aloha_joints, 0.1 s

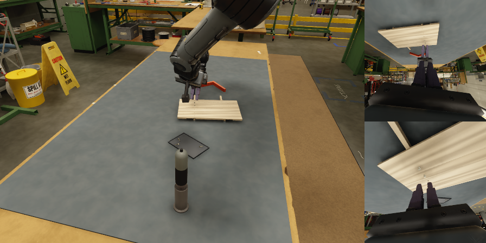R joints 18 24 -62 63 -38 -14 0, 333 -75 70, 1 49 -87, -100 1 0, 14. L joints 18 56 -71 101 -23 6 9, 304 127 232, 11 -76 -64, 98 0 18, 9. Torso joints 709. Base. Camera 94 991 626, 23 -81 -54, -96 -28 1
[0.313, 0.973, -1.238, 1.759, -0.409, 0.104, 0.158, 0.10, 0.316, 0.418, -1.081, 1.097, -0.672, -0.241, -0.003, 0.15, 0.709, 0.000, 0.000, 0.000]

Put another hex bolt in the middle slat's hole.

[0.314, 0.973, -1.238, 1.760, -0.410, 0.103, 0.158, 0.10, 0.304, 0.473, -1.058, 1.218, -0.711, -0.286, 0.050, 0.15, 0.709, 0.000, 0.000, 0.000]
